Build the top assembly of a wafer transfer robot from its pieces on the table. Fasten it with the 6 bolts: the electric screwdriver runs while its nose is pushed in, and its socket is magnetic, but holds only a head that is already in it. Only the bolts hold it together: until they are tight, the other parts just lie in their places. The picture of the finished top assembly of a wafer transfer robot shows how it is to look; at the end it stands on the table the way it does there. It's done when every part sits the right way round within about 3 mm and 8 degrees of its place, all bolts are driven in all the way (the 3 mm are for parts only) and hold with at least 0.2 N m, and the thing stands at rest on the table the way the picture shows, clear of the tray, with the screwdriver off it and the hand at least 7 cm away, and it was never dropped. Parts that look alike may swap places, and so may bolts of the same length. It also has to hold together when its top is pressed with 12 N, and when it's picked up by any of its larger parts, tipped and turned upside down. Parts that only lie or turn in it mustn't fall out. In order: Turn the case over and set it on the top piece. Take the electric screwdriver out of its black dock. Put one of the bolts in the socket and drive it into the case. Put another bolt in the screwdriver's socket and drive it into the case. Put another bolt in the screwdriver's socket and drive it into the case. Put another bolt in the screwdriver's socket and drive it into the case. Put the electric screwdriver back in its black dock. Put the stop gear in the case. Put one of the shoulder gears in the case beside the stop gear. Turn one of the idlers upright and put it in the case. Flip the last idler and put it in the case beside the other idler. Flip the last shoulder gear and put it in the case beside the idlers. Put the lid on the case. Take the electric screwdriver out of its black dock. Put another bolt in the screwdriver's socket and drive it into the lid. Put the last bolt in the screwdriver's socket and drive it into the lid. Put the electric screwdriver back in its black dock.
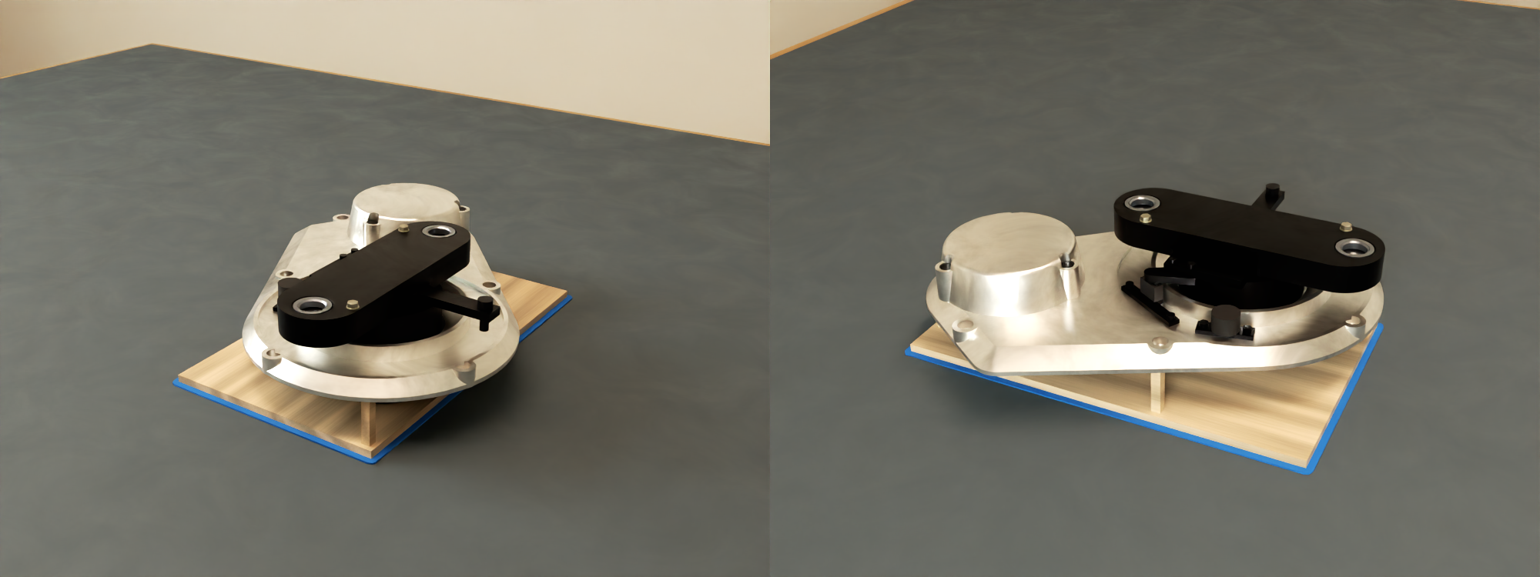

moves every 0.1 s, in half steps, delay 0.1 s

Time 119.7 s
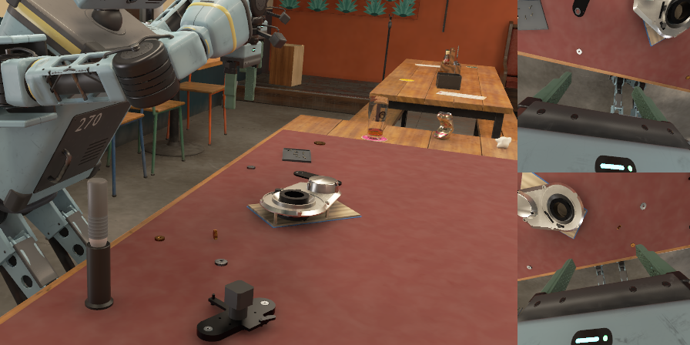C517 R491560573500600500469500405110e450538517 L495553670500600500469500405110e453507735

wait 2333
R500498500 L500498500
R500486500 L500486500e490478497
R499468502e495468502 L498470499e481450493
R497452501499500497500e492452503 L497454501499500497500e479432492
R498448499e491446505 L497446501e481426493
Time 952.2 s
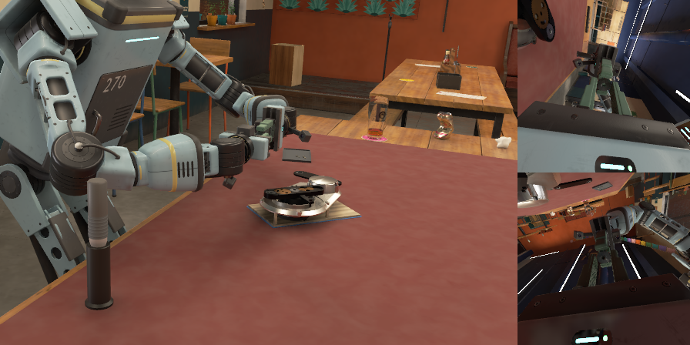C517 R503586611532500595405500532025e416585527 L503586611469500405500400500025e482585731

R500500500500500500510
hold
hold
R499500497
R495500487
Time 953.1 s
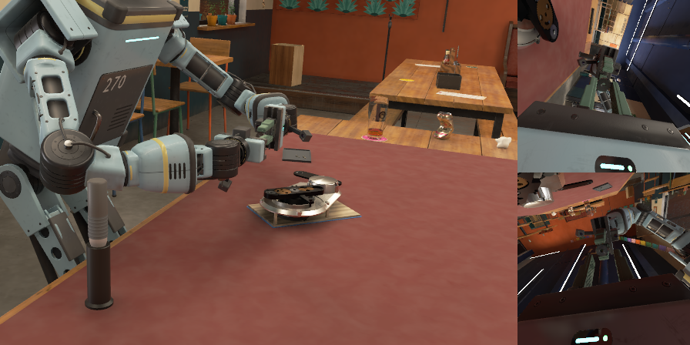C517 R499585601532500595405500532035e410582522 L505586610470507405505401491025e485580731

R468486409 L532518489550492529500
R468490405e452492479 L536516491555488529500
R470500406 L537516491555482529500
R471510413e463498489 L537518493555478529500
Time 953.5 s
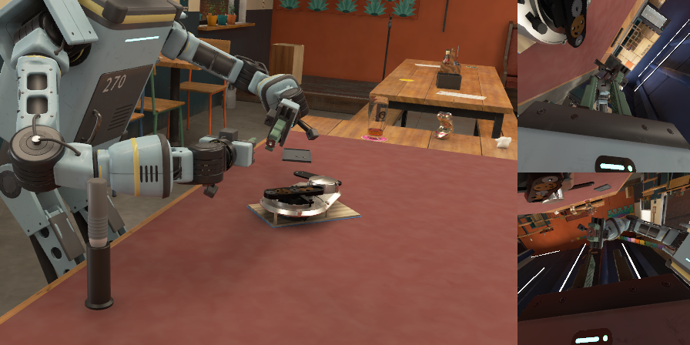C517 R493583580532501595405500532035e399580517 L512590608473537411529415456025e496562728

R474514421e470508499 L537520493556476527500
R481514438 L536520495555472524500
R487510458 L536518495553468523500
R494506479 L536520495552464521500
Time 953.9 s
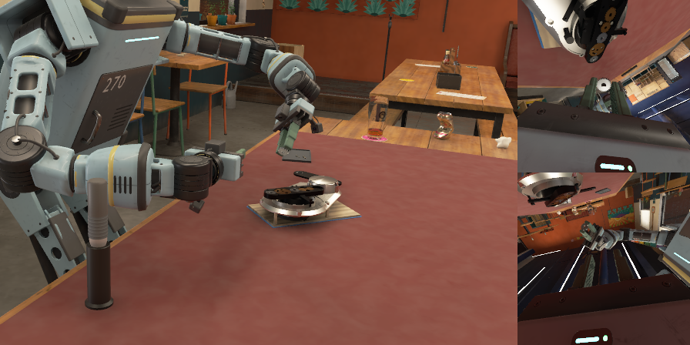C517 R488585567532500595405500532035e394581516 L519594607479563425551442437025e502548721

R498502495 L536520495551462518500
L537520498548460515500e505434425
L536522500548458510500
L534522499548454507500
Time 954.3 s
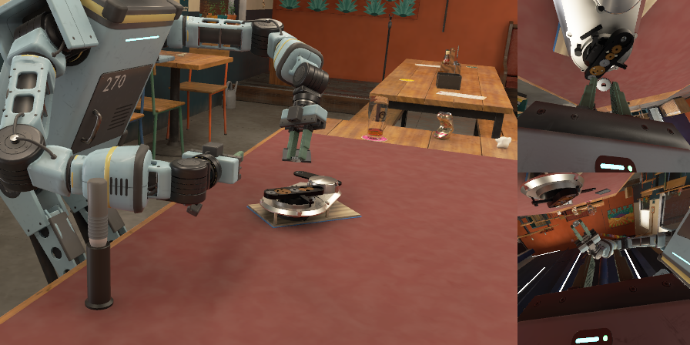C517 R488585565532500595405500532035e394580516 L528599606489587452578478442025e505530701

L532526498547452505500
L534522499544452501500
L534520499543452499500
L530522501543450494500
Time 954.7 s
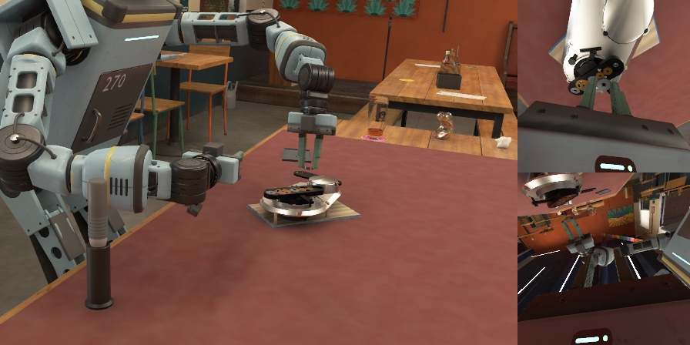C517 R488586565532500595405500532035e394580516 L536604606499598482595495470025e501527681

L528524502540452491500
L521530502527466491500
L513532500513484495500
L509530500505494498500
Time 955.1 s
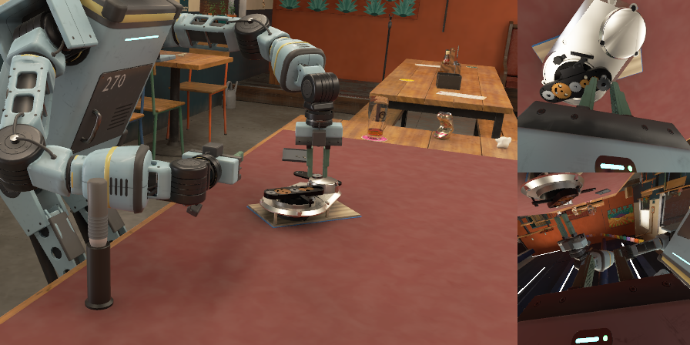C517 R488586565532500595405500532035e394580516 L541609607506600504600494494025e495533665

L504524500
L500514500
hold
hold
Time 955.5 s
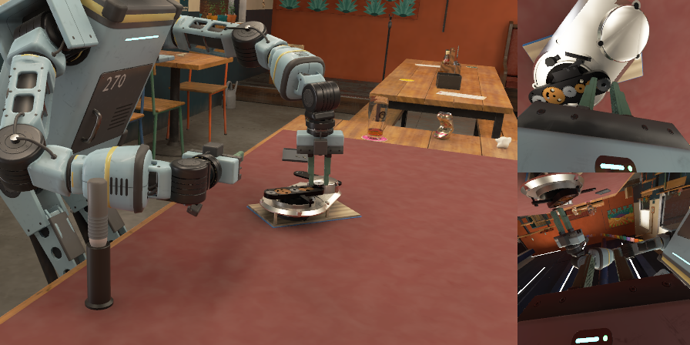C517 R488586565532500595405500532035e394580516 L541613607507600505600493495025e494535664

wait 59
L500502500500498500500
L502504501
hold
L500504500501500498500
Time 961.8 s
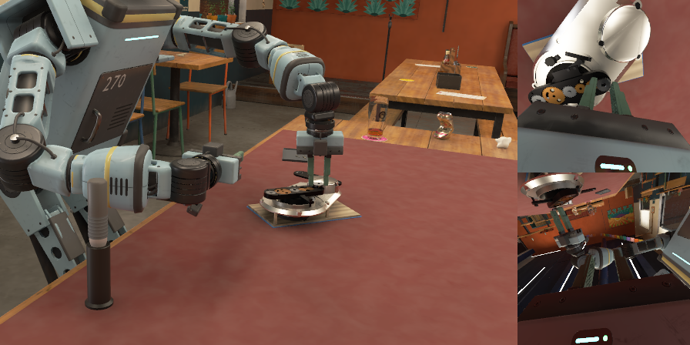C517 R488586565532500595405500532035e394580516 L541613607507600505600493496025e494536664

L500504500
L500504500
L501504498
L499504497
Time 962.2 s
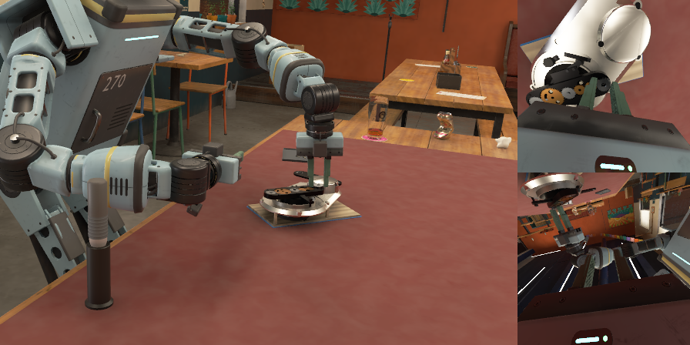C517 R488586565532500595405500532035e394580516 L541614607507600505600493496025e494536664

hold
L498502499499500502500
L498502499498500504500
L498502499498500504500
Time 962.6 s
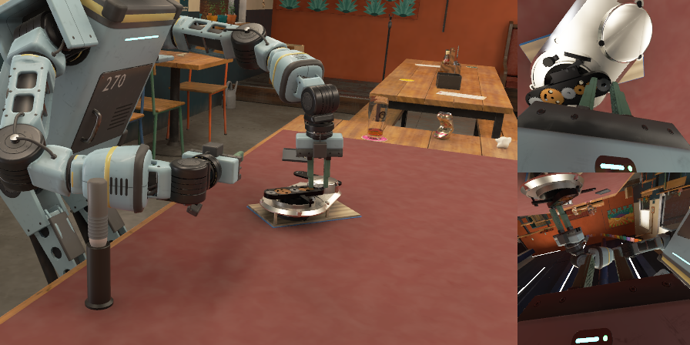C517 R488586565532500595405500532035e394580516 L541614606507600505600493496025e494537663

L498502499498500504500
L498502499498500504500
hold
L499502502499500502500
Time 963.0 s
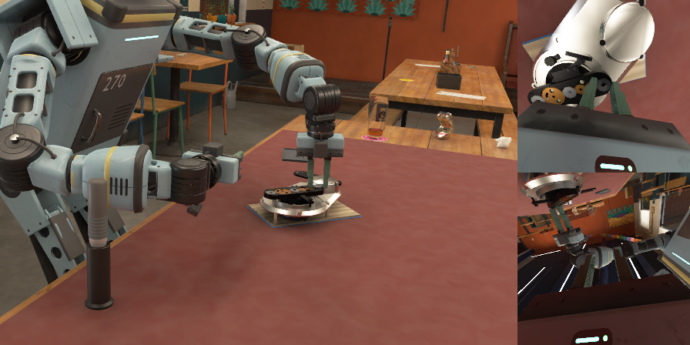C517 R488586565532500595405500532035e394580516 L541614606505600503600496496025e494537663

hold
L499502502499500502500
L500500500499500502500
L500500500498500504500
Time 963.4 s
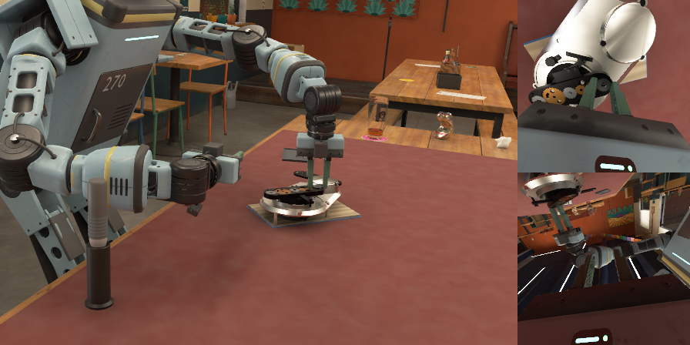C517 R488586565532500595405500532035e394580516 L541615606503600503600497496025e494538664

L501502498498500504500
L501502498498500504500
L500502500496500503500
L500502500
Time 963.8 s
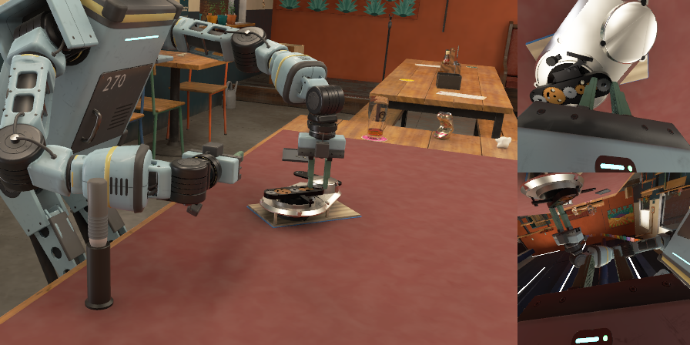C517 R488586565532500595405500532035e394580516 L541615606501600502600499496025e494539663

hold
hold
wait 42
L500502500500500500514
L500502500500500500506
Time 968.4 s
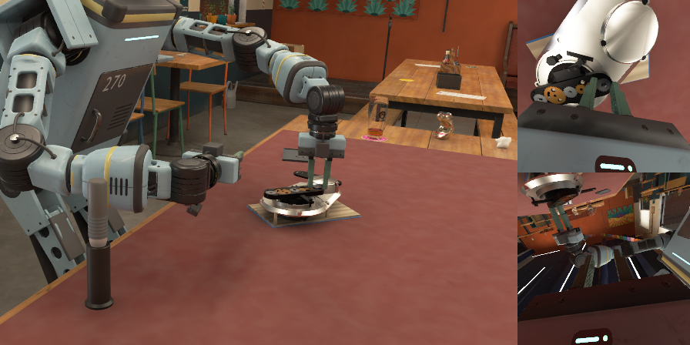C517 R488586565532500595405500532035e394580516 L541615606500600500600500496025e494539664

hold
hold
hold
hold
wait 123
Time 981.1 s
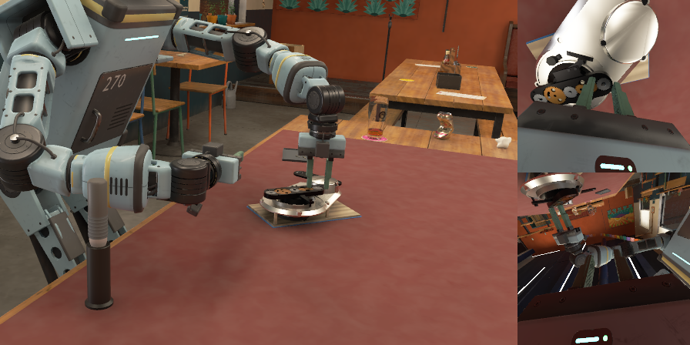C517 R488586565532500595405500532035e394580516 L541615606500600500600500496031e494539664

hold
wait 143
L500492500
L501478503500500500531
L503464517500512500500
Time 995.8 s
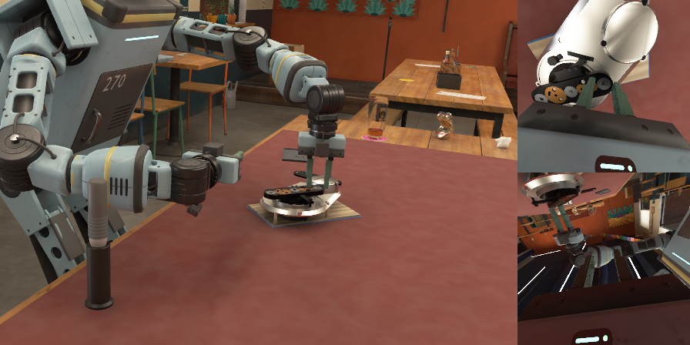C517 R488586565532500595405500532035e394580516 L541613607500600500600500496036e495537665

L503464535500528500500
L506474556500546500500
L506488574499558502500
L505496580499562502500
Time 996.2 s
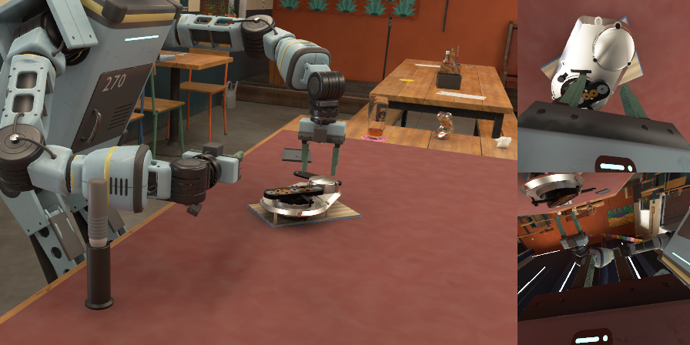C517 R488586565532500595405500532035e394580516 L542607616501600500595500470062e499531675

L506496583500562500500
L506498583500564500500e515484579
L507502581502564501500
L505508580502562501500
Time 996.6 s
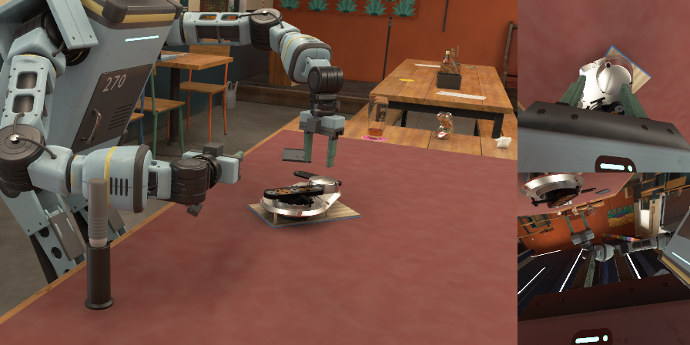C517 R488586565532500595405500532035e394580516 L543607636501600500566500425062e504527698

L506508579499564502500
L507514577499564502500e499500566
L506520579500564500500
L505522578502564501500
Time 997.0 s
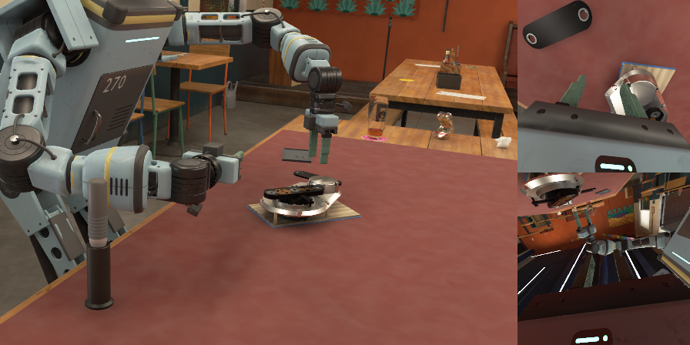C517 R488586565532500595405499532035e394581516 L544610652500600500528499404062e504527710

L505524576502562501500
L505532576500564500500
L505532576500564500500e487512554
L507530577500564500500
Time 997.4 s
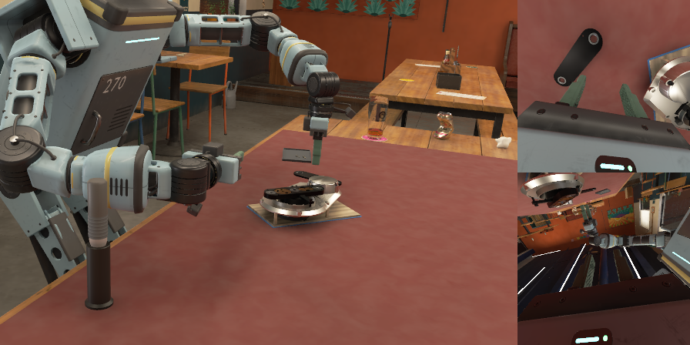C517 R488586565532500595405500532035e393581516 L545615669500600500480500402062e503530724

L507530572500562500500
L505534558500550500500
L504538538500534500500
L502536519500518500500
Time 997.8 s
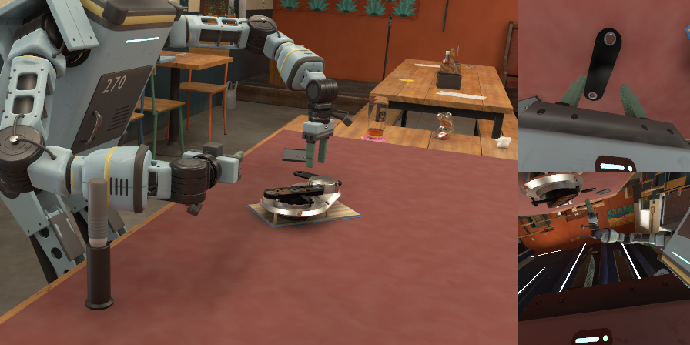C517 R488586565532500595405500532035e393581516 L547623683500600499442500418062e500534734

L501528507e501508494
L501514503
hold
hold
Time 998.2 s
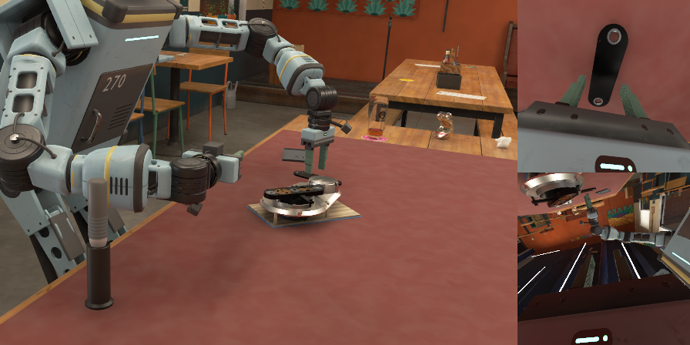C517 R488586565532500595405500532035e394580516 L547627684500600499438500421062e499536734

hold
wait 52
L498506499
L498510499503500499500
L499516502
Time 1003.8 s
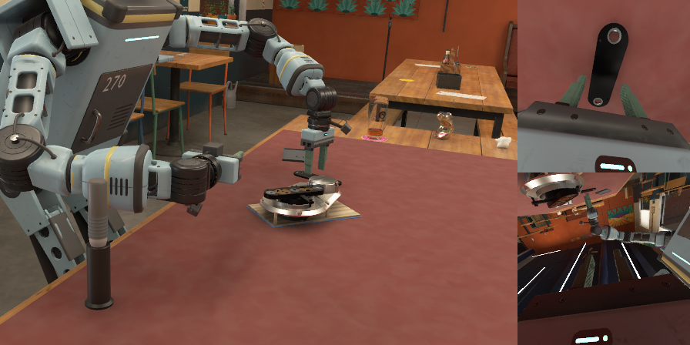C517 R488586565532500595405500532035e394580516 L547628684500600499439500421062e499536733

L499518502
L499516502
L500512500
L500508500
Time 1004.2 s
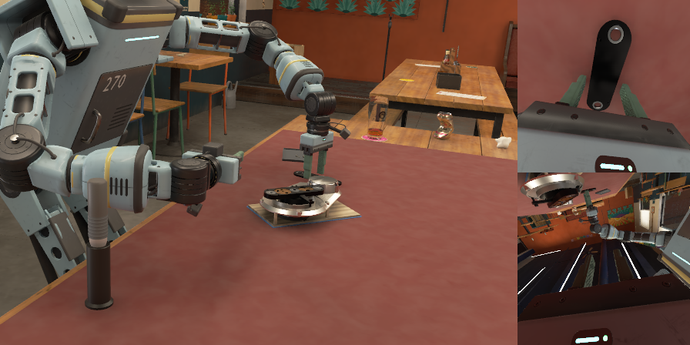C517 R488586565532500595405500532035e394580516 L546631685500600501439501421062e500538732

L500506500
hold
hold
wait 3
L500500500500498500478
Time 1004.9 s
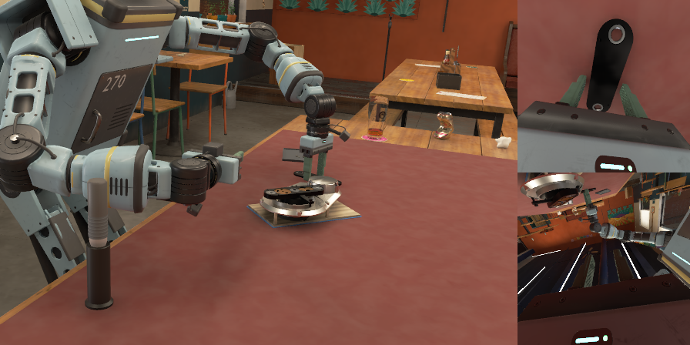C517 R488586565532500595405500532035e394580516 L546633685500600501439501421062e500539732

hold
hold
hold
hold
hold
L500500500500500500490
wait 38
L500498500
L500488500
